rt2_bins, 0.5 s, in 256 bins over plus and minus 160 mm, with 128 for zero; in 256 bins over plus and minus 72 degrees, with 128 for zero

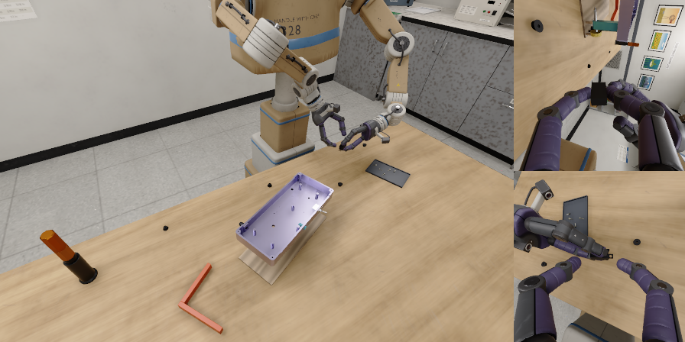R 372 -10 160, 49 41 -77, 25 -91 -32, 46, tips 0 -32 146, 0 31 147. L 391 10 134, -6 -95 -30, 12 -30 95, 14, tips 0 15 146, 0 -16 146. Base. Camera 911 -650 717, -65 35 -68, 49 87 -2

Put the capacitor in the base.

0 138 136 113 129 128 127 176 128 130 129 128 127 128 128 128 128 128 128 128 254 128 128 128 128 128 128 128 128 128
